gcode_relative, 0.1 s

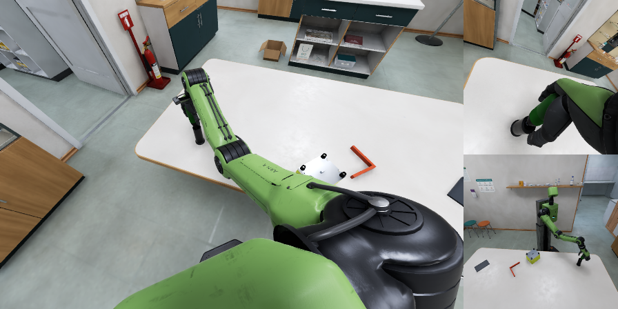R 686 -74 913, -14 -5 -99, 95 27 -15, 70, tips 15 5 125, 23 89 125, 6 89 126, -10 40 66. Base. Head -22 56. Camera 116 -27 1435, 52 -21 -83, -38 -93 0

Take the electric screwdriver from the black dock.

G91 G1 X-0.4 Y0.3 Z-1.6 A0.0 B0.0 C0.0 S69.6
